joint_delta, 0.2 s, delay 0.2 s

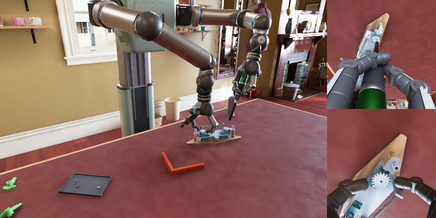R joints 82 -5 -120 76 -62 -4 -24, 478 49 816, 4 -4 -100, -96 -29 -3, 37, tips 0 -28 129, 23 102 130, 0 26 131, -23 102 130. L joints 83 56 -91 100 -66 11 -45, 535 222 985, 3 -40 -92, 100 1 3, 23, tips 0 10 145, 23 5 140, 0 -30 149, -23 2 142. Torso joints 819. Base. Camera 1122 -569 1256, -79 50 -35, 54 84 -2

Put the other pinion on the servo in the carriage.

R525510520532478506516499t500500500i500500500m500500500r500500500 L501500500500499501500485t500477488i500499500m500539485r500501499 B500500500
